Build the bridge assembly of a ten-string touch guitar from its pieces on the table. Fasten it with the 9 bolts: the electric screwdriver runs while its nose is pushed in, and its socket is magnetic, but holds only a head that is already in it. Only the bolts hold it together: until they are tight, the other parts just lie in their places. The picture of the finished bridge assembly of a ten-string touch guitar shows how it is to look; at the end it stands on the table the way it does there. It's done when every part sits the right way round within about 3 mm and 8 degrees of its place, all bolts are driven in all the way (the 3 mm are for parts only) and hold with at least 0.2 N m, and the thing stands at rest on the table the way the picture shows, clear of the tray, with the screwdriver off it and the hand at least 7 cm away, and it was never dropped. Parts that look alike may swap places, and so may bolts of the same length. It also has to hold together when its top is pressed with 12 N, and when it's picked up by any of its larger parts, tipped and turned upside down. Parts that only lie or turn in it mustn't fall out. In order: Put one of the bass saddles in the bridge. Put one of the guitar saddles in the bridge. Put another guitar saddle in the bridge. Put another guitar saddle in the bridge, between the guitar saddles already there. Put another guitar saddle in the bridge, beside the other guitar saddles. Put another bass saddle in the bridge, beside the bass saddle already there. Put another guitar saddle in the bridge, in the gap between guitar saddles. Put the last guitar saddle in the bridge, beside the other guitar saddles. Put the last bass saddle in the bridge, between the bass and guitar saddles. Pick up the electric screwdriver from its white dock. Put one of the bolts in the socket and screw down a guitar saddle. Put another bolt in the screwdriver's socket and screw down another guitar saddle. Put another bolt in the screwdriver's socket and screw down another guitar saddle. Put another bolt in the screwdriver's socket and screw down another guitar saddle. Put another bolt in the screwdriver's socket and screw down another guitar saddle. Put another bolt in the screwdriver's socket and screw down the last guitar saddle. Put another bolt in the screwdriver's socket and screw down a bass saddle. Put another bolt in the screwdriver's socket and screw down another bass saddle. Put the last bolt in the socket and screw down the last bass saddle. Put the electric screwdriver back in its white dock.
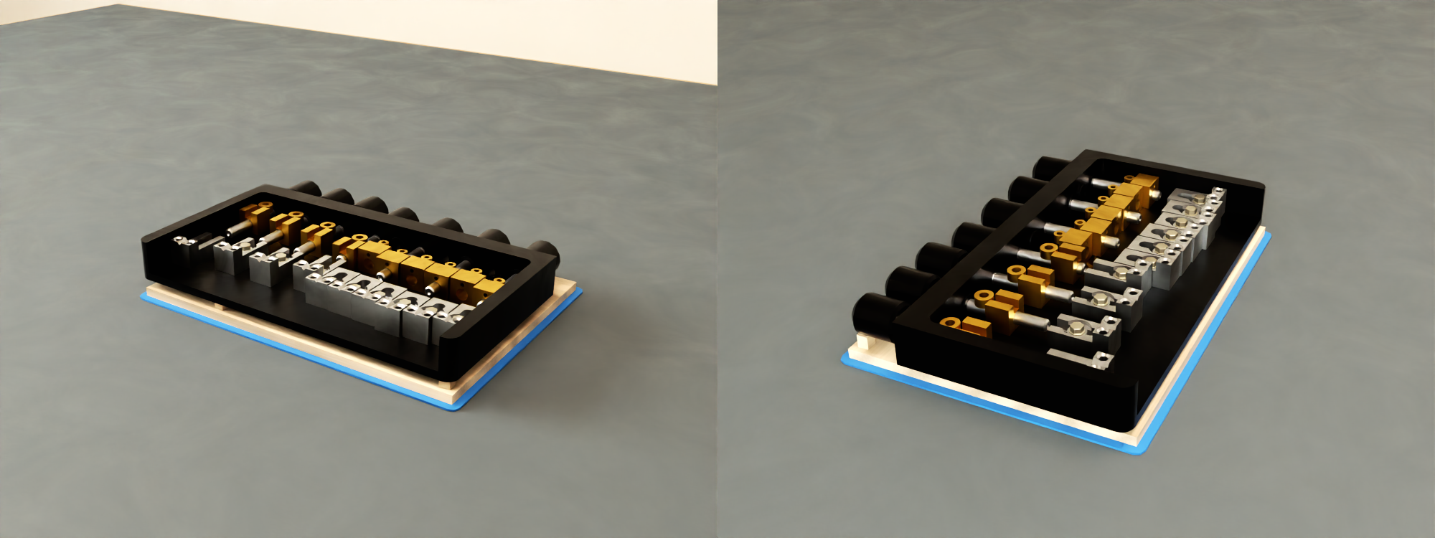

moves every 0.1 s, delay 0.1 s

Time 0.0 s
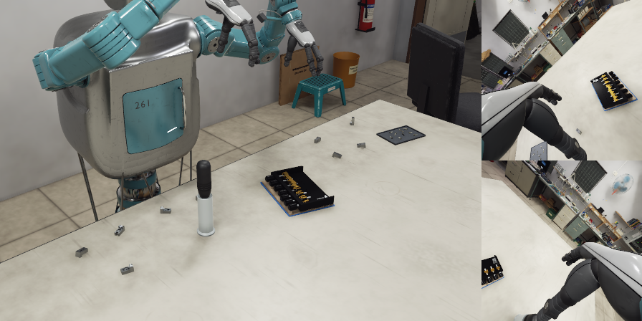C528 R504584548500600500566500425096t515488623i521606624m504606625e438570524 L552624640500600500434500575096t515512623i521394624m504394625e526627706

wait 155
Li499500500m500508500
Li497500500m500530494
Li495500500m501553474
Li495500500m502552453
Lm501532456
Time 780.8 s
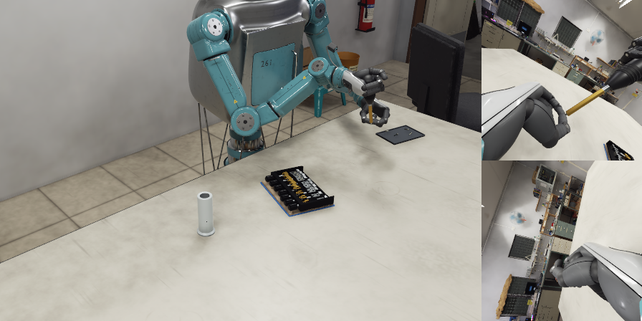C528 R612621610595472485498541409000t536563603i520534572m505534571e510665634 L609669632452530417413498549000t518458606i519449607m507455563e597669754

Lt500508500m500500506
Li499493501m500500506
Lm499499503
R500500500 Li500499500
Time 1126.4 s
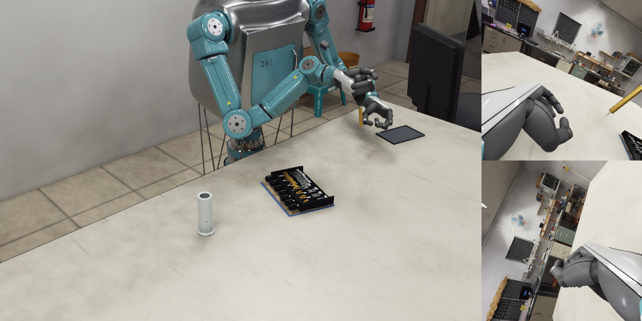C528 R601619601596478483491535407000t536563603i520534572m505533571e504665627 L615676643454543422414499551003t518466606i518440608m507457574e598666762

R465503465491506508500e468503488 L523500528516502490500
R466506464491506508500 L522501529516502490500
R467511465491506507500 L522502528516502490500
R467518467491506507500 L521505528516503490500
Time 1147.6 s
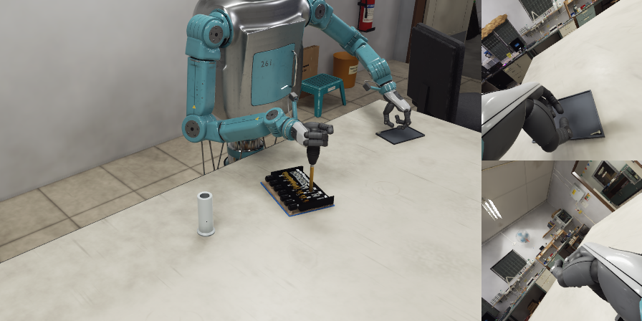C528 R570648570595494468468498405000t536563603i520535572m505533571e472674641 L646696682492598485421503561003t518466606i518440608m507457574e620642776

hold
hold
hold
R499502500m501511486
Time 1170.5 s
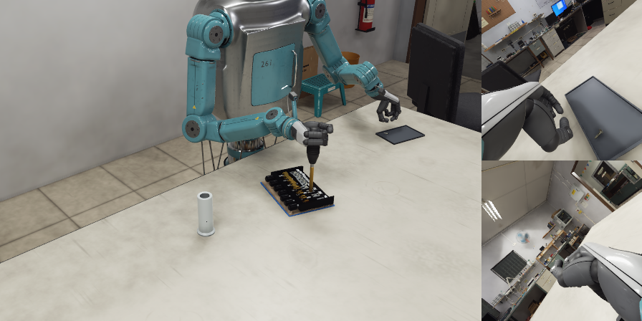C528 R569648570594493468468498405000t536563603i519535572m506534571e473675641 L642695695507598484414498448003t518466606i518440608m506457574e603665759

L499501500500498500500
hold
L500500500
hold
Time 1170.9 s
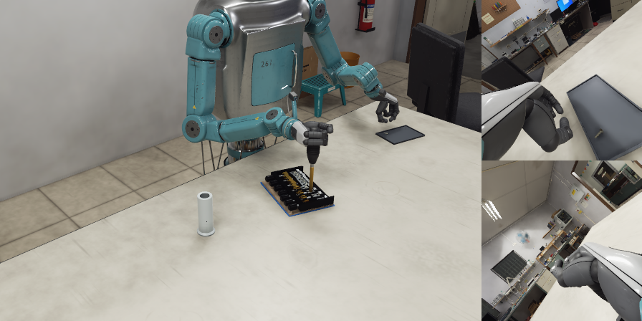C528 R569648570594493468468498405000t536563603i519535572m506534571e473675641 L641696695508598484416498445003t518466607i518440608m506457574e602666757

hold
hold
hold
Rm500510486
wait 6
L499500497500501500500
L495501487500503500500
L491503475500506500500e503503483
L488506468500508500500
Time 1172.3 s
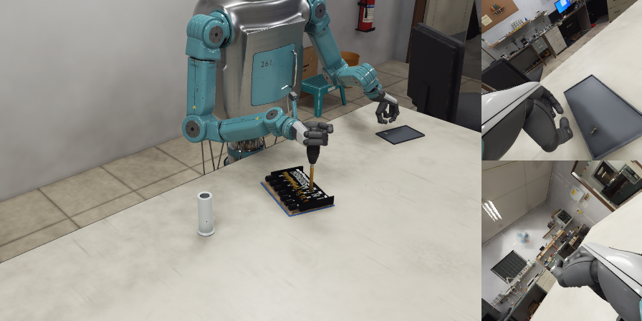C528 R569648570594493468468498405000t536563603i519535572m505534571e473675641 L640696692507598484415498448003t518466606i518440608m506457574e602667756

L488507469500507500500
Rm500510485 L492508481500504500500
L497508494
L500507500
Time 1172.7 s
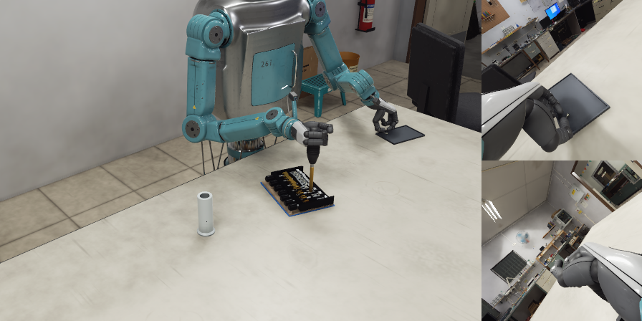C528 R569648570594493468468498405000t536563603i519534572m505533571e473675641 L636699682506599484411498455003t518466606i518440608m506457574e601669747

L500506500
L500506500
L500506500
L500506500
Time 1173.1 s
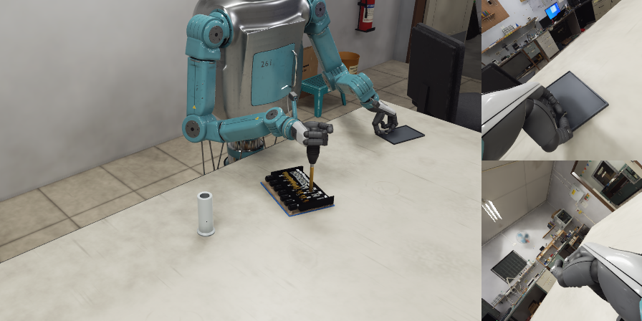C528 R569648570594493468468498405000t536563603i519534572m505533571e473675641 L636701681506598484411498455002t518466606i518440607m506457574e601669748

L500506500
Rm500511486 Lt500497499i500502499m500500499
Lt501494498i501505498m500500497
Lt500493497i501507497
Li501505499m500500497
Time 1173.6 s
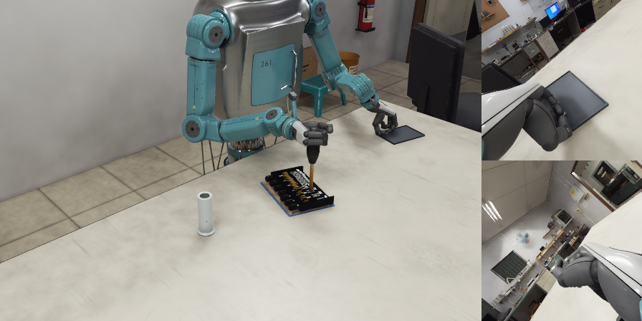C528 R569648570594493468468498405000t536563603i519534572m505533571e473675641 L636702681506598483411498455000t518462604i519443605m506457572e600669748

Lt500496499i500503500m500500497
Lt500496500i500502500m500500497
L500504501t500496499i500503499m500500497
Lt500495499m500500497
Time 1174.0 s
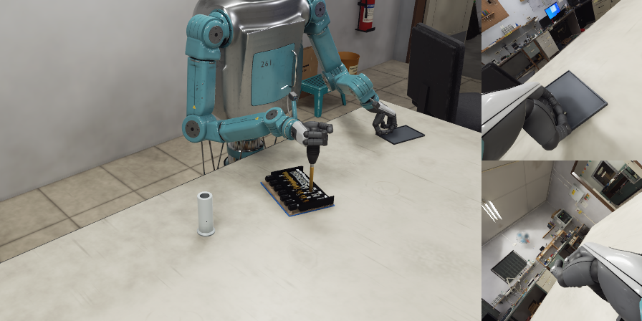C528 R569648570594493468468498405000t536563603i519534572m505533571e473675641 L636702681506598483411498455000t518460604i519446605m506457569e600669748

Li500504499m500500497
Lm500500497
L500502501
L500499501t500495498i501504499m500499498
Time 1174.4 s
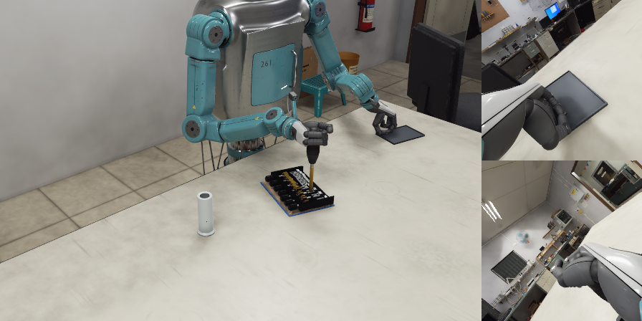C528 R569648570594493468468498405000t536563603i519534572m505533571e473675641 L636702681506598483411498455000t518460604i519446605m506457565e600669748

L500496501t500494498i501505498
R500500500500500501500 L500493501
L500490500i501506497m500499499
L501490500t501494497
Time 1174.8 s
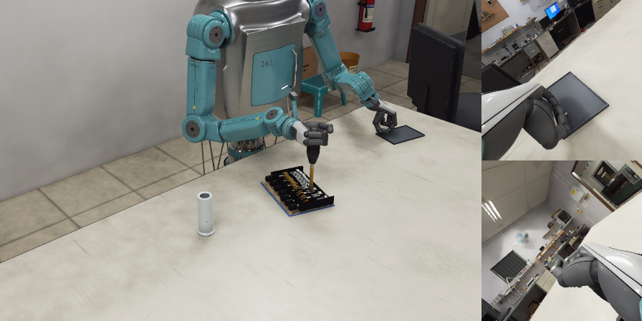C528 R569648570594493468468498405000t536563603i519534572m505533571e473675641 L636700682506598484411498455000t518459605i519446607m506456564e601669748

L500494500
hold
L500500500
Le504498501
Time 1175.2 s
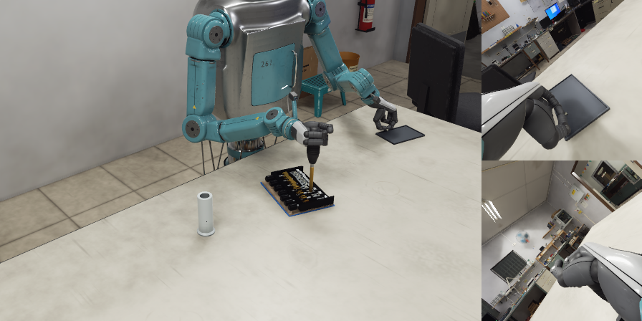C528 R569648570594493468468498405000t536563603i519534572m505533571e473675641 L636698682506598484411498455000t518459605i519446607m506455563e601669747

L500500500
hold
hold
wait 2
L500499499500501500500
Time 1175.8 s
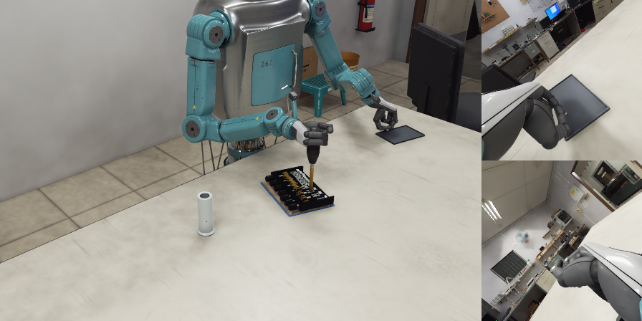C528 R569648570594493468468498405000t536563603i519534572m505533571e473675641 L636698682506598484411498455000t518459605i519446607m506455563e602668747

R500498500 L503494493500505500500
R500496500 L506488486500509500500
R500492501 L508482478500513500500
R500488501 L510479472500516500500
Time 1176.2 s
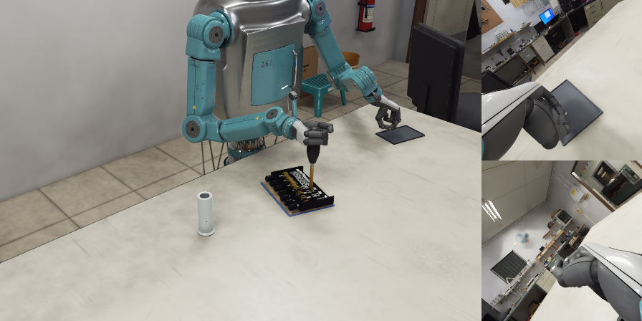C528 R569647570594493468468498405000t536563603i519534572m505533571e473675641 L638694677504599483407498463000t518459605i519446607m506455563e604667746

R501485502 L509479467498518500500
R503481504502499500500e502497488 L507480465497518500500
R507477507503498499500m501511486e505496487 L504482468493516500500i501507496
R510477510504497498500i503510484e509496487 L503485471489514500500
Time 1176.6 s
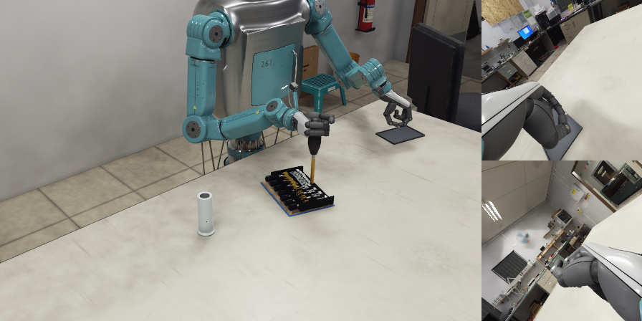C528 R570640571595493468468500405000t536563603i519534572m505533571e473674638 L641685663500598480401497488000t518459605i519446607m506455563e611664738

R512477512505497497500 L501489475486512501500
R513478514505497497500 L499491478484511501500
R514480515505497497500e517499496 L497493479484510502500
R516483516505497497500i502510484 L494495479484510503500
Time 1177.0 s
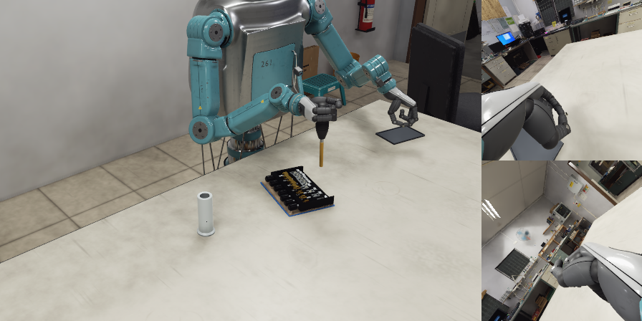C528 R576630576595490472473508404000t536563603i520534572m506533571e479673634 L641681652493592461400496507000t518459605i519447607m506455563e612663738

R518486516506496497500m500511486e517497494 L492496479484510504500
R519488518506496497500e515495490 L490496479484510504500
R518489519505497497500e517496495 L487497480485510505500
R519490520505497497500 L484499482485510506500
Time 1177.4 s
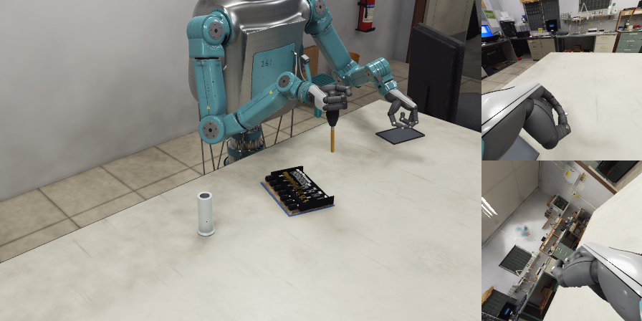C528 R583625584596487476478517404000t536563603i520534572m506533571e486672632 L637678642481580444403493523000t518459605i519447607m506455563e610664741

R520491519506496496500e522500507 L483499484485510506500
R520493519506496496500 L480500487486510507500
R520494519505497497500 L478501490486510507500e497501512
R520495519505497497500 L477501493486510508500
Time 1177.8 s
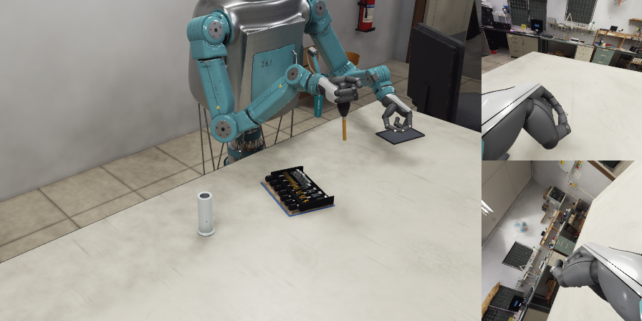C528 R592622592596483480484526405000t536563603i520534572m506533571e495671635 L628678634465565432408490539000t518459605i519447607m506455563e607666744

R520497520506496497500m500511486e517497510 L477500497487511509500
R521499520506496497500e514496504 L476500500488511510500
R521500519505497497500e513495498 L476499504488510510500
R521501519505497497500e512494494 L476498506488510510500
